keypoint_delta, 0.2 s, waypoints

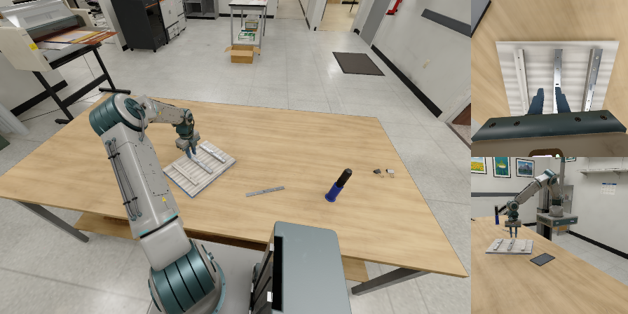R -221 686 665, 1 100 -1, 60 0 80, 22. Base. Head -80 47. Camera 784, 0 73 68, 100 0 0

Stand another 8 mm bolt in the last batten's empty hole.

R447503488511501497501500504 B500500500
